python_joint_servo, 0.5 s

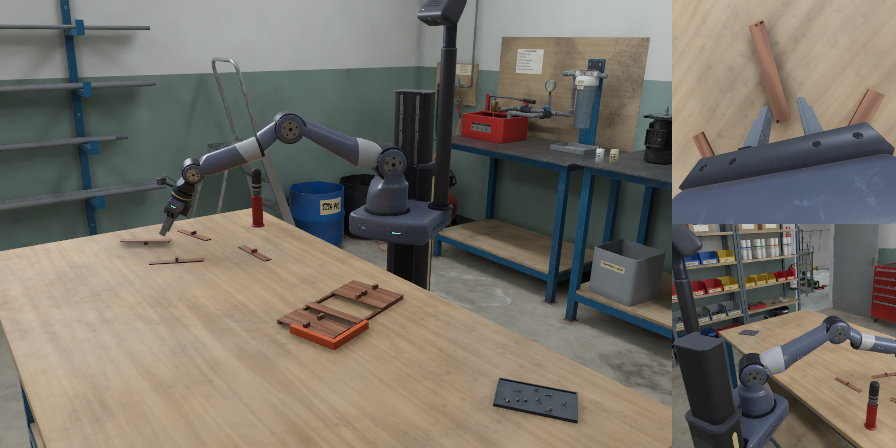R joints 48 74 33 -9 46 18, 544 -582 49, 22 -41 -89, -88 -47 0, 39. Torso joints 455. Base. Camera 1920 819 660, -84 -46 -30, -48 88 0
arm.servo_j([0.844, 1.297, 0.579, -0.157, 0.795, 0.321])
arm.gripper.move(0.039)
torso.move(0.455)
base.move(0.000, 0.000, 0.000)

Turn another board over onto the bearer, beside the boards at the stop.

arm.servo_j([0.829, 1.329, 0.567, -0.162, 0.778, 0.330])
